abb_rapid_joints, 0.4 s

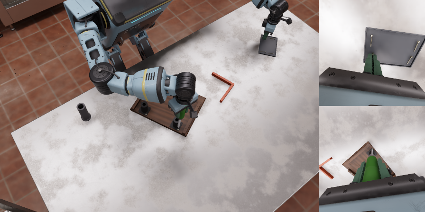R joints 124 21 -81 68 -91 100 -132, 623 -138 961, 0 1 -100, -1 -100 -1, 33. L joints 80 79 -58 74 -95 80 25, 447 640 775, 0 0 -100, 52 -85 0, 2. Torso joints 356. Base. Camera 986 -524 1961, -39 29 -88, 59 81 1
T_ROB_R: MoveAbsJ [124.2,20.5,-80.9,67.8,-91.2,100.2,-132.2], vmax, fine, tool0;
T_ROB_R: g_MoveTo 33.1;
T_ROB_L: MoveAbsJ [79.6,78.8,-58.1,73.6,-94.8,79.7,24.6], vmax, fine, tool0;
T_ROB_L: g_MoveTo 1.6;
Set_torso [355.9];
Set_base [0.0,0.0,0.0];

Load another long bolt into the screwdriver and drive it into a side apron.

T_ROB_R: MoveAbsJ [124.3,20.6,-80.8,67.9,-91.1,100.3,-132.1], vmax, fine, tool0;
T_ROB_R: g_MoveTo 0.0;
T_ROB_L: MoveAbsJ [80.5,80.5,-57.0,76.2,-93.8,81.2,24.6], vmax, fine, tool0;
T_ROB_L: g_MoveTo 0.1;
Set_base [-0.2,0.1,0.0];
